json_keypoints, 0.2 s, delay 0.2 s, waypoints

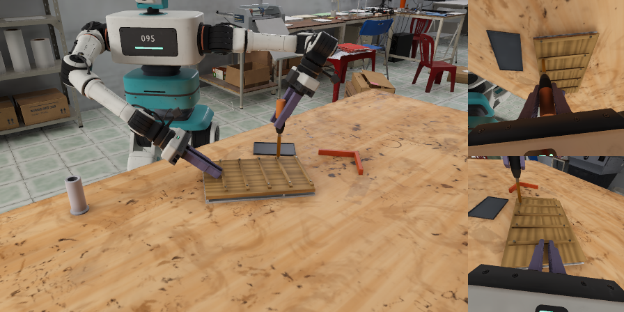R 466 290 40, -4 81 -58, 100 5 0, 12. L 341 458 159, 16 -47 -87, 95 32 0, 30. Base. Camera 1405 475 580, -88 -12 -45, -14 99 0
{"right": {"points": [470.4, 192.3, 109.2, 449.6, 289.3, 39.7, 481.6, 290.9, 39.8]}, "left": {"points": [322.2, 514.6, 263.6, 364.6, 466.0, 159.4, 317.1, 450.0, 159.5]}, "base": [0.0, 0.0, 0.000]}

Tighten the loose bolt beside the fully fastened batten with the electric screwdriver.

{"right": {"points": [469.0, 192.4, 98.4, 448.4, 287.1, 26.0, 479.7, 288.9, 26.1]}, "left": {"points": [323.0, 515.8, 261.4, 351.2, 462.3, 157.3, 332.2, 456.0, 157.4]}}
